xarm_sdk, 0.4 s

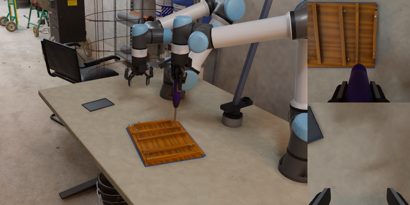R 332 -354 910, 0 0 -100, -97 26 0, 83. L 294 -87 994, 0 0 -100, -26 -97 0, 36. Camera 1157 989 1547, -51 -75 -43, -83 55 4
right.set_servo_cartesian([332.5, -354.3, 909.6, 179.9, 0.0, -104.9])
right.set_gripper_position(825)
left.set_servo_cartesian([294.1, -86.8, 994.4, 179.9, 0.1, -14.8])
left.set_gripper_position(358)

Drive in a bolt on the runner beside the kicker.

left.set_servo_cartesian([302.1, -137.5, 1001.0, 179.9, -0.1, -14.8])
left.set_gripper_position(260)
